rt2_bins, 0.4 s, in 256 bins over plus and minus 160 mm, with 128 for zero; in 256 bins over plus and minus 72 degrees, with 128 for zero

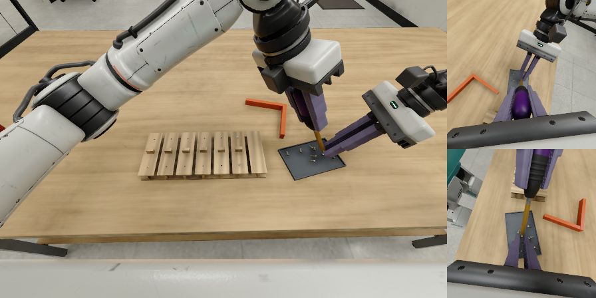R 404 -265 41, 0 49 -87, 100 0 0, 11. L 404 -179 149, -1 -54 -84, -85 -44 29, 31. Base. Camera 143 0 415, 58 0 -82, 0 -100 0

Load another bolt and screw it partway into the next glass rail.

0 127 130 132 128 128 128 233 126 145 147 130 127 126 255 128 128 128
